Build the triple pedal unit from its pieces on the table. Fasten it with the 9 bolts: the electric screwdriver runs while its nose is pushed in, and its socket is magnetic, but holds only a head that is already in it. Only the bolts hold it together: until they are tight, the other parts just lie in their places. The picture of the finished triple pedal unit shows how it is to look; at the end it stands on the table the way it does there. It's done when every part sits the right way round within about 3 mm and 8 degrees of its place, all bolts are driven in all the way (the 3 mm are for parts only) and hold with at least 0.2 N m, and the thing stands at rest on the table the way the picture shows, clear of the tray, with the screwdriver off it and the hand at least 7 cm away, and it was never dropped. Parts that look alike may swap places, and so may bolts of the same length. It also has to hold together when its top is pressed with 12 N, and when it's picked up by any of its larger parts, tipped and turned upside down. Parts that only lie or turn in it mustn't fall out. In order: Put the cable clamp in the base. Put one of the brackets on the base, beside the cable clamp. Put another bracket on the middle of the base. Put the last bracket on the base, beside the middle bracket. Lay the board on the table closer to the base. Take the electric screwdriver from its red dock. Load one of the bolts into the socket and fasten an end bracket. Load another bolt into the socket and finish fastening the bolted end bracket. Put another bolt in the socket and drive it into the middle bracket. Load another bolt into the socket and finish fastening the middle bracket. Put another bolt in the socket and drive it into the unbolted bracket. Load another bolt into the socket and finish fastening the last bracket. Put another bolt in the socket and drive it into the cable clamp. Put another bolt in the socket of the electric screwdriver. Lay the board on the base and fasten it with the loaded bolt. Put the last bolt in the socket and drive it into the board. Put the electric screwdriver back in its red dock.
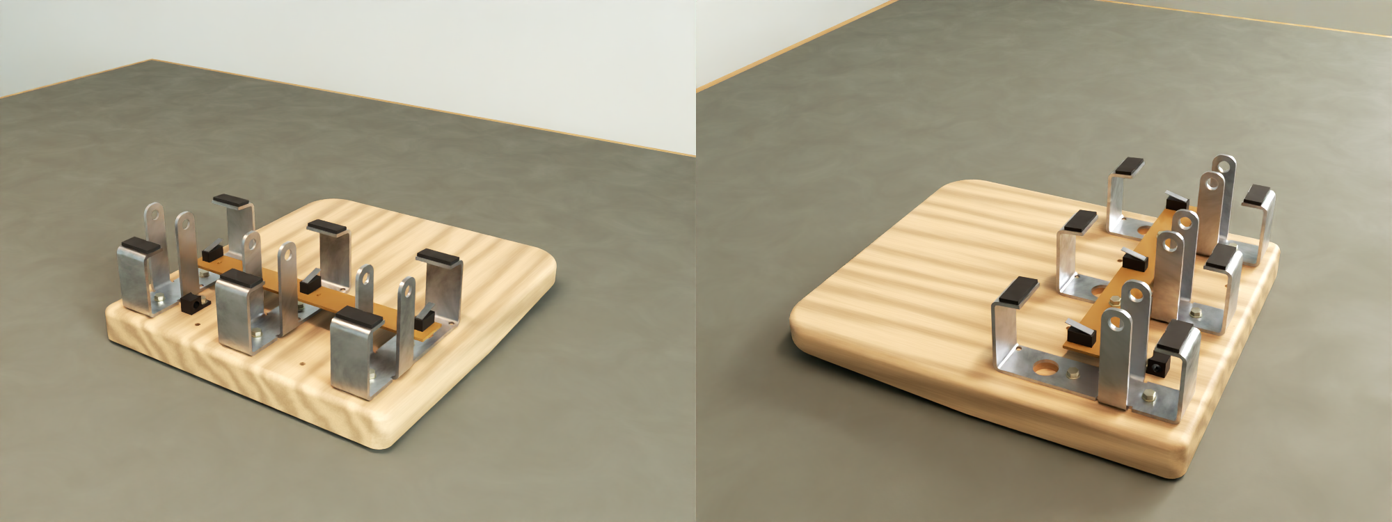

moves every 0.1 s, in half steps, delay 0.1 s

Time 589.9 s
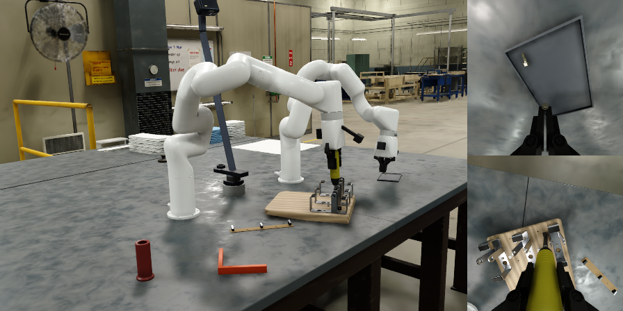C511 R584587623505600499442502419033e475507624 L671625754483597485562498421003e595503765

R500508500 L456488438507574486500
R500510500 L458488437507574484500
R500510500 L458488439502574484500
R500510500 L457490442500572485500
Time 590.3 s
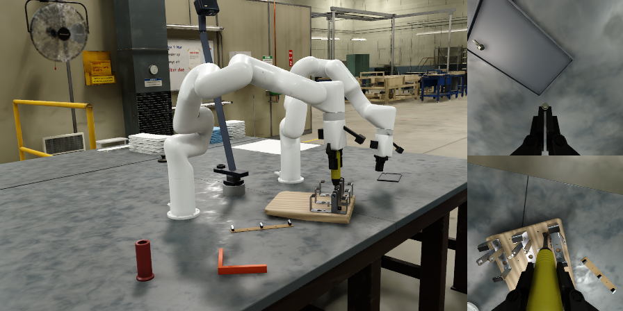C511 R584588623504600499442501419033e477508624 L663621742489599497514499401003e585499760

R500512500 L459488441498574484500
R500512500 L461488440496572484500
R500512500 L458488437492574486500
R500512500 L457486435490574487500
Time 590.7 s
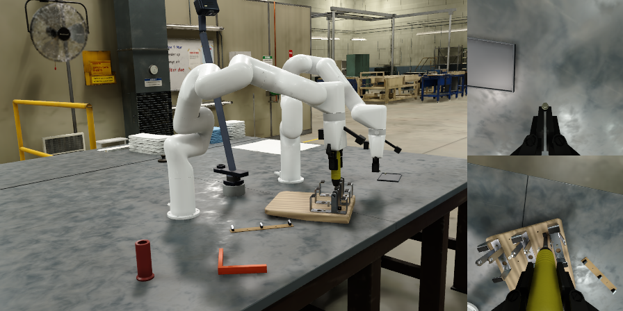C511 R584588623504600499442501419033e477508624 L654619729500600499461499408003e574497758

R500512500 L460488437489572489500
R500512500 L461486434487572490500
R500514500 L458486433486574491500
L460486437484572493500
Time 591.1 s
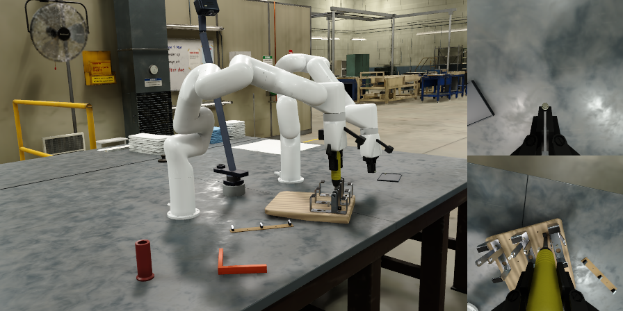C511 R585588623503600499442501419033e477508624 L645616715506599490419499442003e564496757

R500514500 L457488435485572495500
L456486434484574498500
L455486436483574500500
R499514498 L455482436482576503500
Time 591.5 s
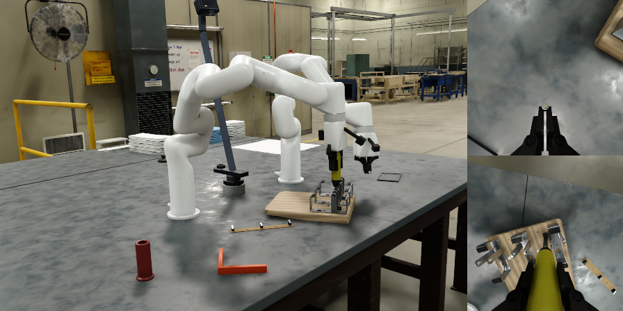C511 R585589623503600499442501419033e477508624 L636613701502597477400500491003e560496759

L457484440484572504500
L460486443487566505500
L466490453490554506500
L478494468491538506500
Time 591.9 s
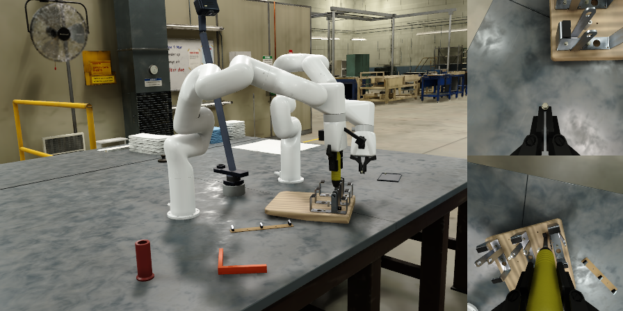C511 R585589623503600499442501418033e477508623 L627610688486594469409500542003e563496758

L489498483495522504500
L495500493
L499498498500502500500
hold
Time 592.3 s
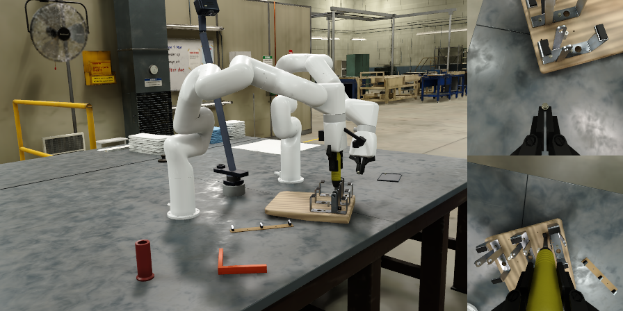C511 R585589623503600499442501418033e477508623 L624609683478593469419500558003e566496756

hold
hold
hold
hold
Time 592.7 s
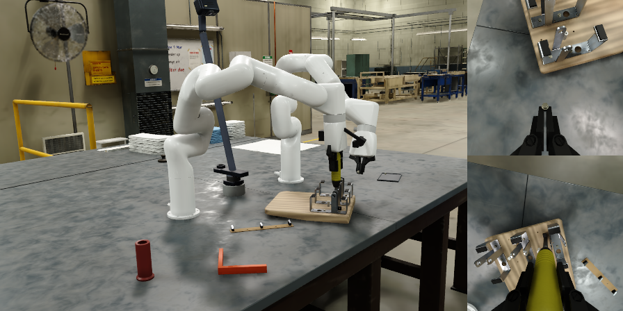C511 R585589623503600499443501418033e477508623 L624609683478593469419500559003e566496756

hold
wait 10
R500506500
R498500501
R498494501
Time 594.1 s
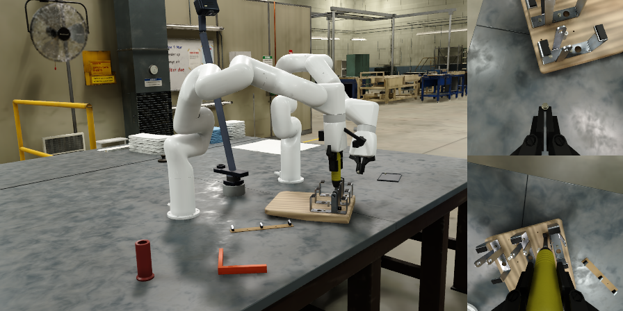C511 R585589623504600499442501418033e477508623 L624609684478593469419500559003e566496756

R498488501
R500480500
R500464500
R500452500
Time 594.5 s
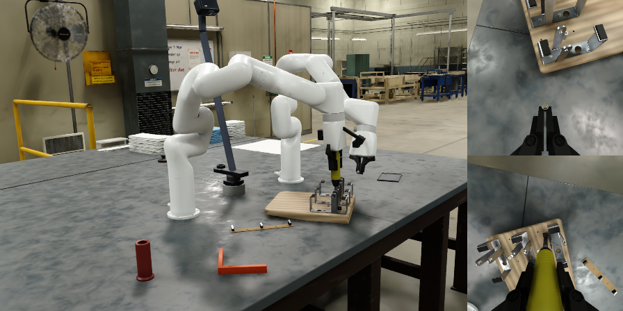C511 R584588623505600499442502419033e476507624 L624609684478593469419500559003e566496756

R499456503
R498460501
R498466501
R498478501
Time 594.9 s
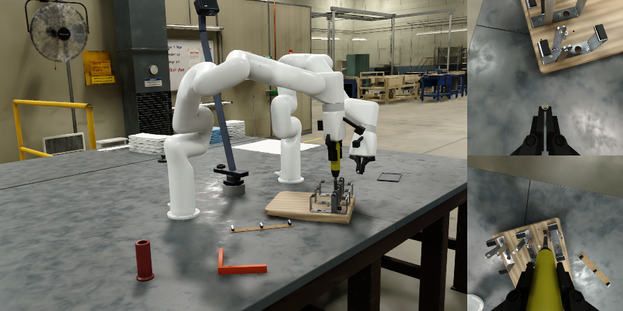C511 R584579623504600499442502419033e475506626 L624609684478593469419500559003e566496756

hold
hold
hold
hold
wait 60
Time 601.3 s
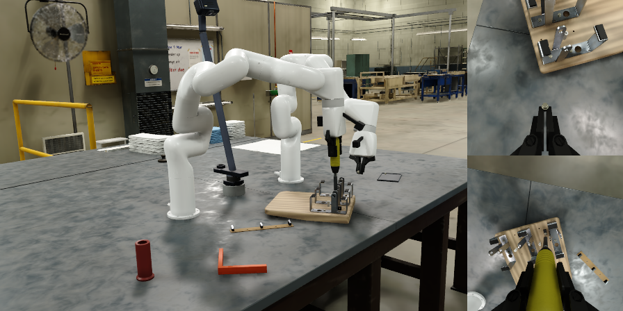C511 R584576623504600499442502419033e474506626 L624609684478593470419500559003e566496756

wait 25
R500494500
R497480499
R498460501500502500500
R500440511504508500500
R501434525512518502500
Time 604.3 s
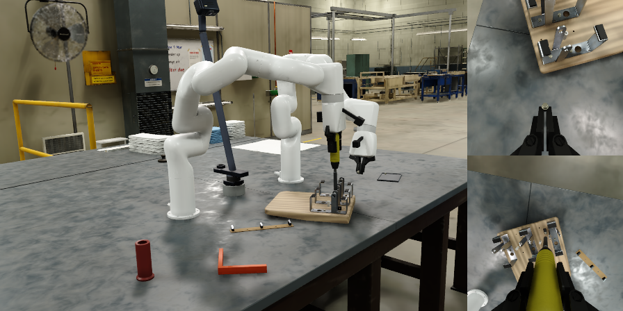C511 R584571623505600499441502419033e474505627 L624609684478593469419500559003e566496756

R507438538520532503500
R510450548527542502500
R513466553530546501500
R514472557529546497500
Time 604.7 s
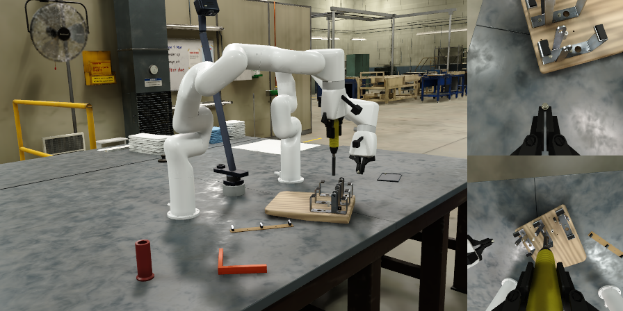C511 R585559631505599514423512437033e475506628 L624609684478593470419500559003e566496756

R514484557528546495500
R513492555529548493500
R513504553530548490500
R514512552527546487500
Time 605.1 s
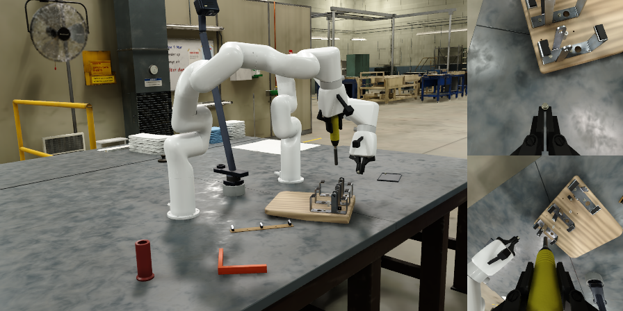C511 R588557643516594530408525470033e472504630 L624609684478593469419500559003e566496756

R514526551526546483500
R513536549523548482500
R513548549522550480500
R512554551520546479500
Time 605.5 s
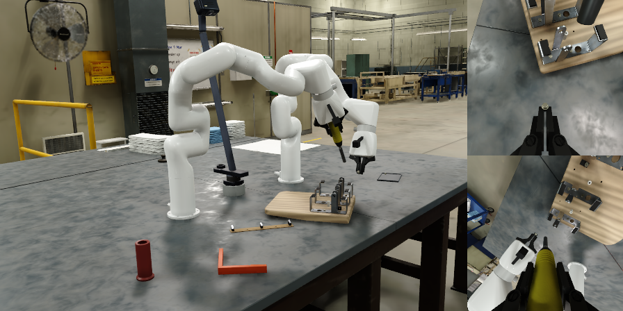C511 R591562654538584538408538508033e463499638 L624609684478593469419500559003e566496756

R512556540514538481500
R515552533511530485500
R517544526507518491500
R516530517503508497500
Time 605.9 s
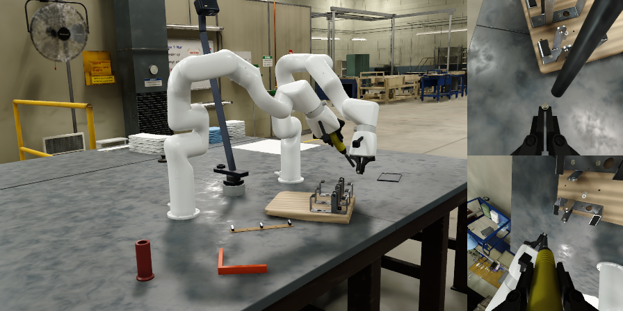C511 R594573663556575535418546535033e461498642 L624609684478593470419500559003e566496756

R509516507e516506481
R503504503
hold
hold
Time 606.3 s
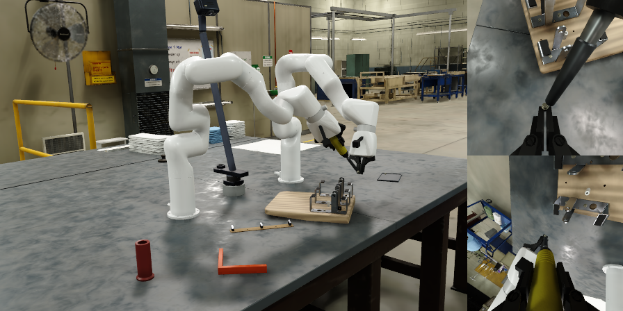C511 R596576664558574534419546536033e464499639 L624609684478593470419500559003e566496756

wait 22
L498498501
L496494500
L493490499
L493490499
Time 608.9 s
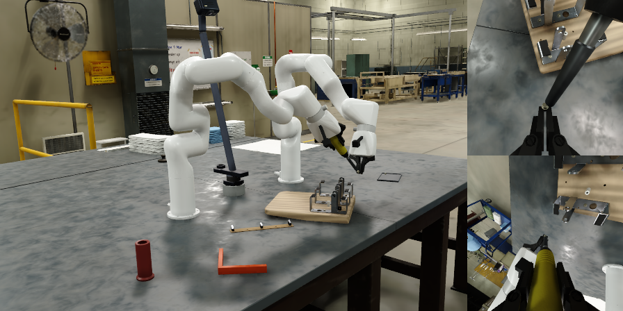C511 R596576664558574534419546536033e465499639 L623608684478593469419500558003e566496757

L495492498
L497494497
L497494497
hold
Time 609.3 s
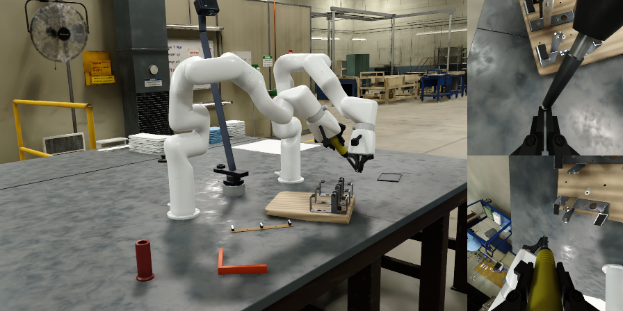C511 R596576664558574534419546536033e465499639 L622607683478593470419500558003e564496758

hold
L498498501
L496498501
L496500501
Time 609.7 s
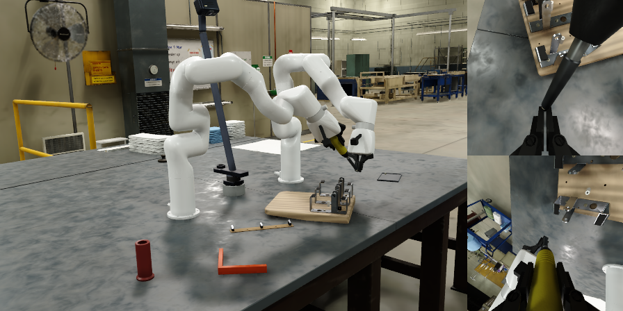C511 R596576664558574534419546536033e464499639 L622606683478593470419500559003e564496758

L496502501501498502500
L496502501
L499500503499504496500
L500498504495508493500e485500500
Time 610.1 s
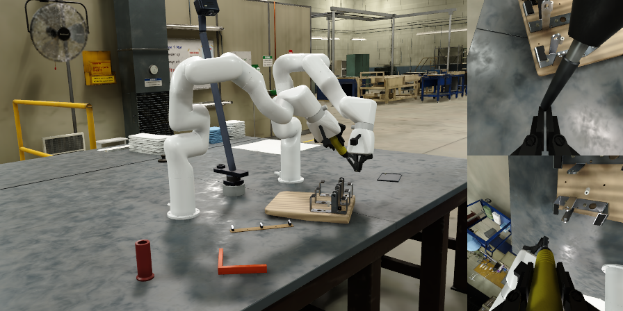C511 R595576665557575534419546536033e464499639 L621607683478593470419499558003e563496758

L503498501491512488500
L501500497490516485500
L502498495488518481500
L503498497489518483500
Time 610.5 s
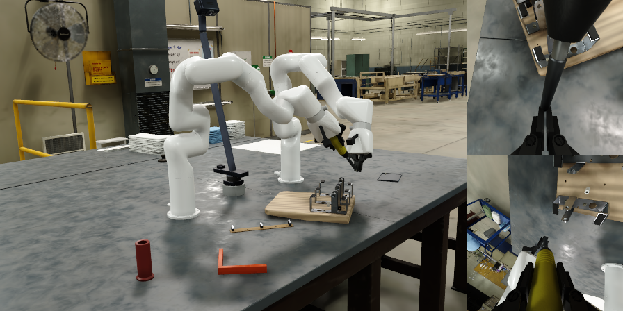C511 R596576665557574535419545536033e465499639 L622606683483592466425511566003e560496759

L504498499493512488500
L502500499
R499498498499502498500
hold
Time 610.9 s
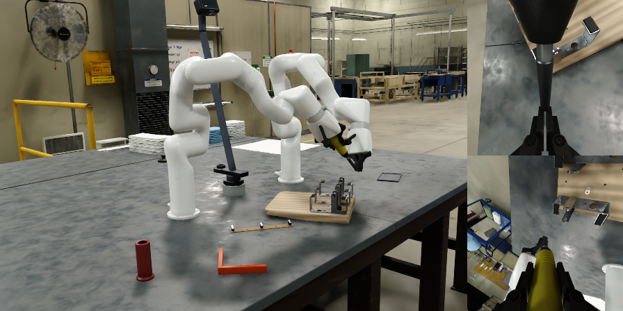C511 R596576665557574534419546536033e465499639 L622606683488592463431519570003e558496760

L500500500
hold
hold
L500500500
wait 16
L500502500500500500514
L500502500500500500505
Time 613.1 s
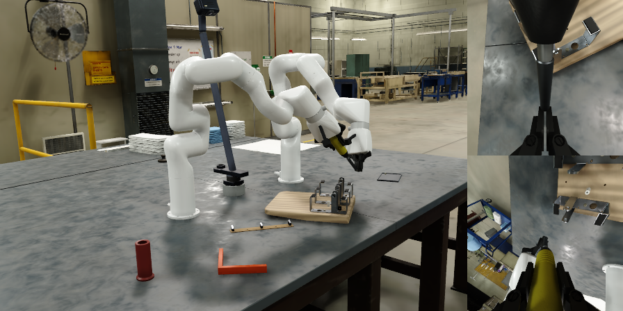C511 R596576665558574534419546536033e465499639 L622606683488592463431519570003e558496760

hold
hold
R499500503
L505502502
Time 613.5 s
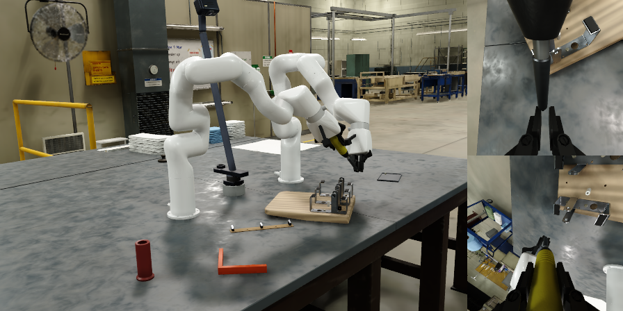C511 R596576664558574534420547537033e464499639 L622606683487592463431519570011e558496760

L512506508
L519514516
L525520520
L525520518
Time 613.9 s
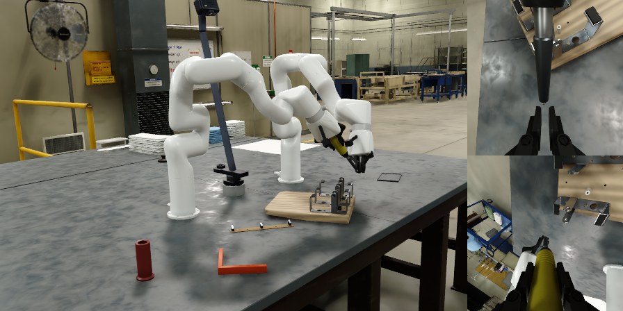C511 R596576664558574534419547537033e464499639 L625608685488592463431519570011e560496759

L519514516
L512508508
hold
hold
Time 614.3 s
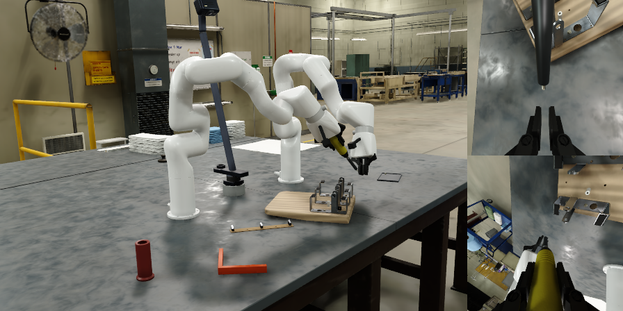C511 R596576664558574534419547537033e464499639 L628611688487592463431519570011e564496758

hold
hold
hold
hold
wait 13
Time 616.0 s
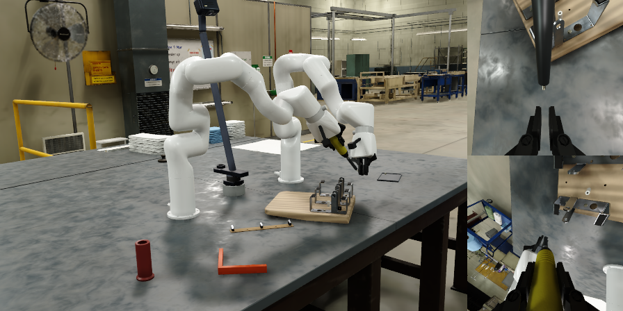C511 R596576664558574534419547537033e464499639 L628611688488592463431519570011e564496758

hold
hold
hold
hold
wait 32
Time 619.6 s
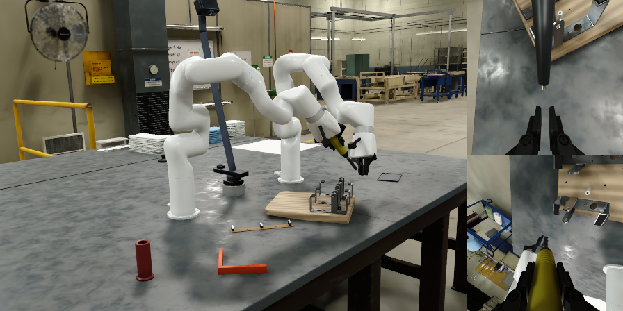C511 R596576664558574534419547537033e464499639 L628611688488592463431519570011e564496758

hold
R499496498 L500498500
R488488492500500500500 L501482502
R475480486499500503500 L497466497500502500500
R458476480496500506500 L486464469502506499500
R441480472495500509500 L467474438506508498500
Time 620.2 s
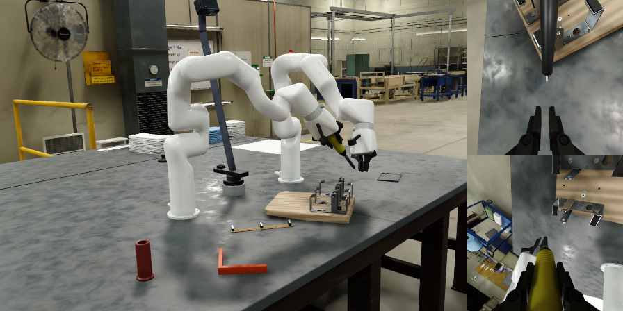C511 R593574663558574534419546537033e461498642 L628607687488592463431519570011e561496759

R428482466494502511500 L458480411507510497500
R421482463493502514500 L458482405507512497500
R418480462493502514500 L455482404507512497500
R415480459493502514500 L452480403507512497500
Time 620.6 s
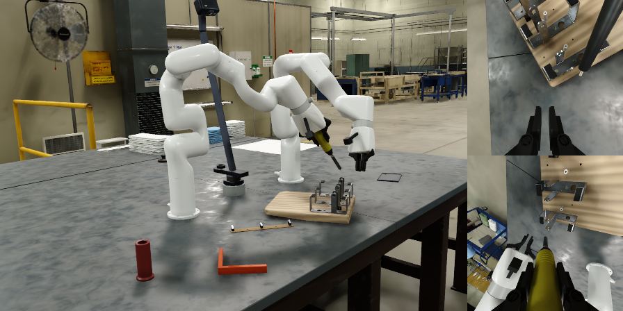C511 R577570656551581529416541535033e448497659 L620602669486594469438517576011e563496756

R416480463493502514500 L450486408507512497500
R416478463491502514500 L448488409507512495500
R414478463491502514500 L444494413507512495500
R414478463493502516500 L438496415507512495503
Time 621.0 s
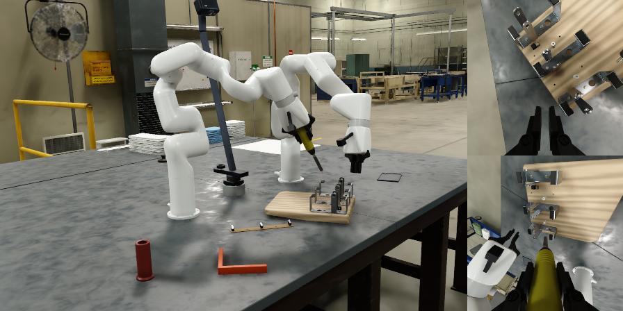C511 R559566648544587523413535534033e436500673 L609599649487596475445513582011e570497749

R412480462493502516500 L431502418507514495500
R414482463493502516500 L431504424507512495513
R415480461493502516500 L428506428507512495500
R416476458493502516500e483520528 L422508430507514495514
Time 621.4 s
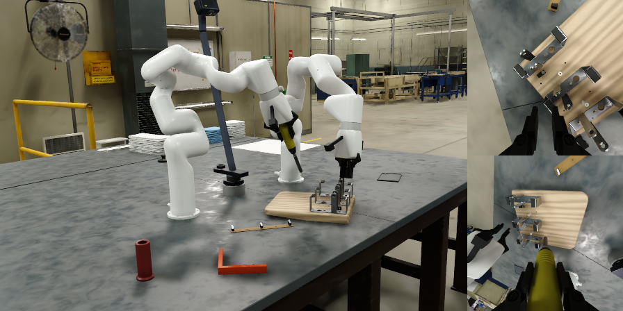C511 R541562640535592517410528533033e428506682 L595600632488598482453510588024e577501740

R417474454491502516500 L415512437507514495500
R418474451491502516500 L411518445507512495513
R421472448491502516500 L406516449506512493500
R423472449491502516500 L405518452506512493500
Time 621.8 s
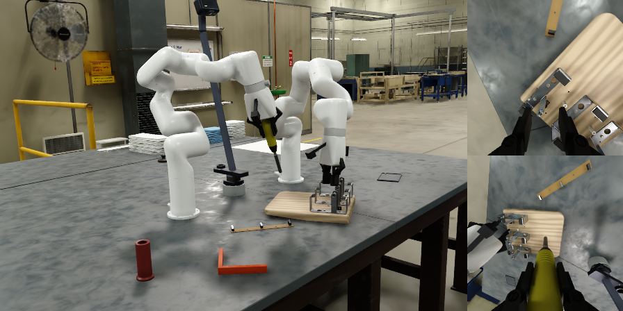C511 R525557631525596511408520533033e424510687 L577603619489599488462507592043e579506728

R421472452491502516500 L402520455504512494500
R418476455493502516500 L405524463504512494500
R415478459493502516500 L404528465504512494500
R412480462493502516500 L399534469506512493500
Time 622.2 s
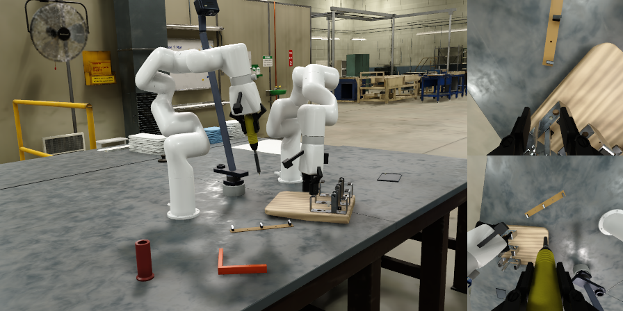C511 R508552621515599505406512533033e423512689 L557607610493600493471504596042e576513716

R412482468493502514500 L400538476506512493500
R414482474494502511500 L405534478504510494500
R421482480496502510500 L409534483502510495500
R432484482496502510500 L419530487502510495500
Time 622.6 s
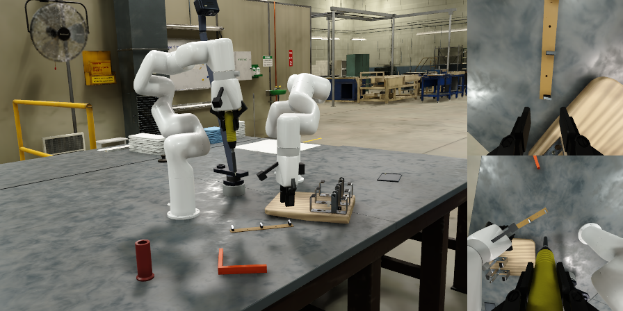C511 R490549616506600501406506534033e421515693 L536615605497600498479501598042e569523705

R447486487497502510500 L442522489503506497500
R461492490499502507500 L462514491501504497500
R478496494 L481508495
R492498497
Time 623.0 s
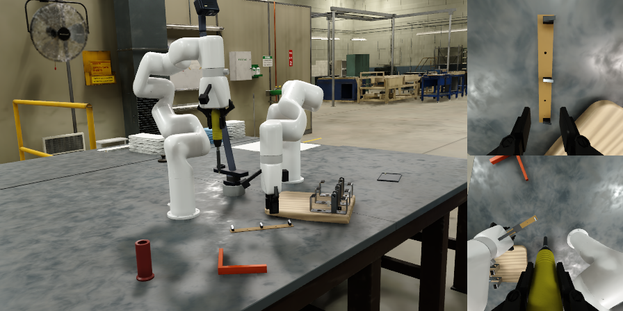C511 R481547613501600499406501535033e421517694 L525619603499600500483500599042e562530700

hold
hold
R500498500
hold
hold
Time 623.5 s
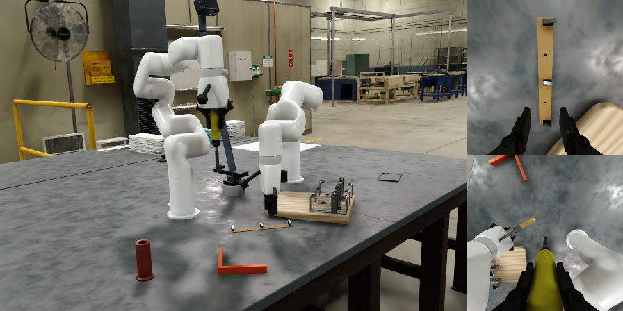C511 R480547613500600499406501535033e421517694 L524619603499600500483500599042e561530699

hold
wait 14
L499502498
L499510498
L500520500
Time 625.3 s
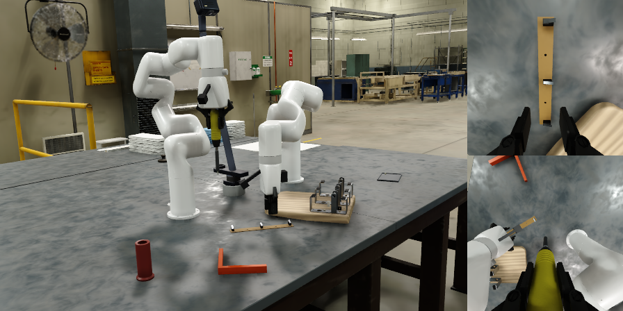C511 R480547613500600499406501535033e421517694 L524619602499600500483500599042e561530699

L501532502
L501538502
L501540502
L501536502
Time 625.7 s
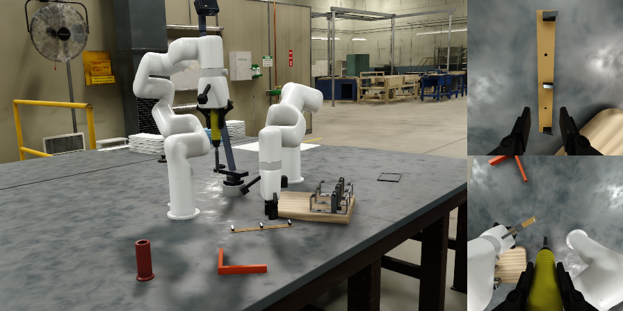C511 R480547613500600499406501535033e421517694 L524625603499600500483500599042e561532698

L500530500500502500500
L500526500
L502516499
L501508497
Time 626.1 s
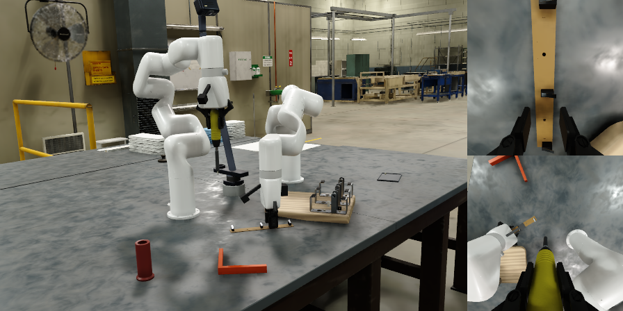C511 R480547613500600499406501535033e420517694 L525632603499600500484500599042e561535696

L500508500
L500508500
L500504500
hold
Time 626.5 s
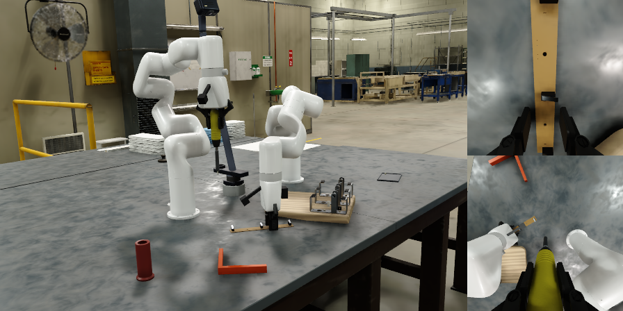C511 R480547613500600499406501535033e421517694 L525634603499600500484500599042e561536696

L500500500500500500460
L501500502500500500460
L500500500500500500460
L500500500500500500465
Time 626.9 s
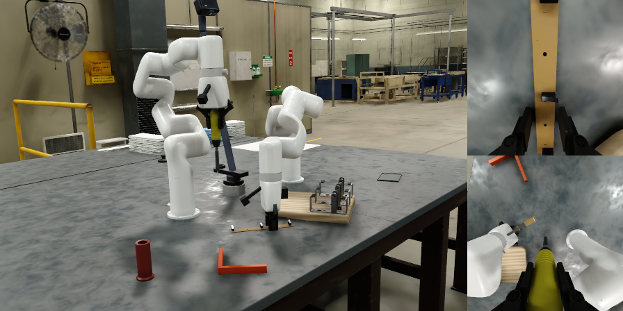C511 R480547613500600499406501535033e421517694 L525634603499600500484500599039e561536696

hold
hold
hold
hold
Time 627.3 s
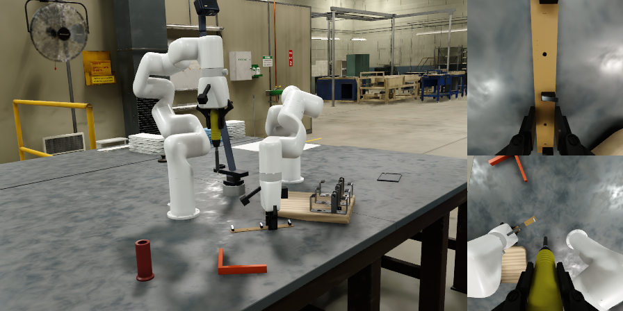C511 R480547613500600499406501535033e421517694 L525634603499600500484500599026e561536696

hold
hold
hold
hold
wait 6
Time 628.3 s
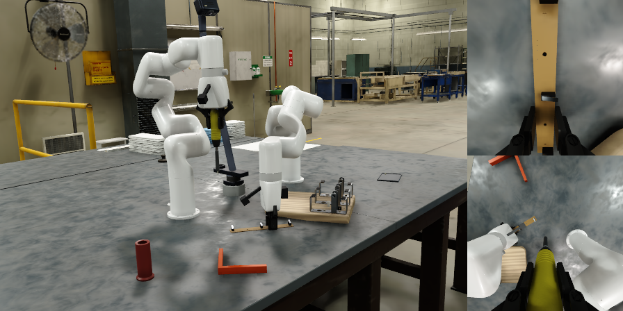C511 R480547613500600499406501535033e421517694 L525634603499600500484500599026e561536696

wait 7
L500498500
L500484500
L503462501500498500500
L509436507500494500500
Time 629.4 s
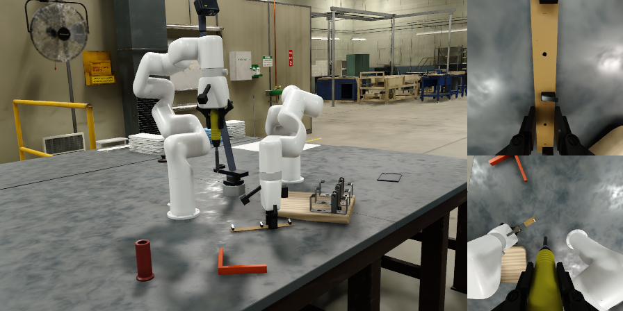C511 R480547613500600499406501535033e421517694 L525632603499600500484500599026e561535696

L523426519500488500500
L540430536500480500500
R500498500498500501500 L554436549500472500500
L562442557501466502500
